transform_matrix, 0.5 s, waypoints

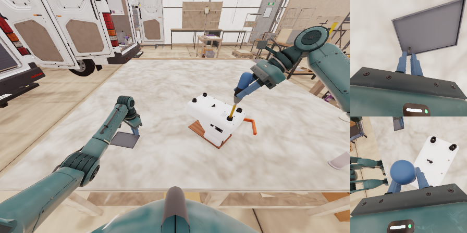R 515 -245 330, 9 61 -78, 99 -15 0, 36. L 576 231 35, 0 0 -100, 62 78 0, 12. Base. Head 0 40. Camera 114 0 545, 77 0 -64, 0 -100 0
right matrix: 0.116 0.989 0.094 0.515 0.776 -0.149 0.613 -0.245 0.620 0.001 -0.785 0.330; gripper: 0.036
left matrix: -0.781 0.624 0.002 0.576 0.624 0.781 -0.003 0.231 -0.003 -0.001 -1.000 0.035; gripper: 0.012
base: 0.000 0.000 0.000
head: 0.001 0.698

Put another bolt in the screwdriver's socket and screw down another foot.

right matrix: 0.118 0.989 0.092 0.514 0.776 -0.149 0.613 -0.245 0.619 -0.001 -0.785 0.328; gripper: 0.026
left matrix: -0.779 0.627 0.006 0.576 0.627 0.779 0.001 0.231 -0.004 0.004 -1.000 0.035
